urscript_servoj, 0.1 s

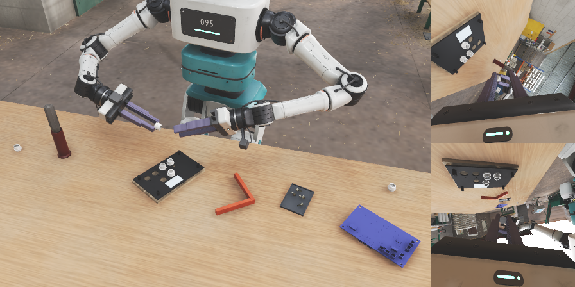R joints 46 47 -53 95 -54 60 -54, 455 -51 174, -5 94 -35, -95 6 31, 19. L joints 49 62 -65 115 -57 24 -113, 473 61 196, 33 -89 -30, 63 -2 78, 35. Torso joints 337. Base. Camera 1254 525 893, -71 -31 -64, -41 91 1
servoj([0.7992, 0.8259, -0.9224, 1.6539, -0.9429, 1.0451, -0.9393]) # right
rq_move(217) # right
servoj([0.8542, 1.0813, -1.1429, 1.9990, -0.9999, 0.4178, -1.9654]) # left
rq_move(185) # left
set_torso([0.337])
set_base([0.000, 0.000, 0.0000])

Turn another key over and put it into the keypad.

servoj([0.7427, 0.7490, -0.8817, 1.5806, -0.8234, 1.0305, -0.9470]) # right
rq_move(255) # right
servoj([0.8643, 1.0564, -1.1593, 1.9995, -1.0147, 0.3967, -1.9324]) # left
set_base([0.000, 0.000, 0.0003])
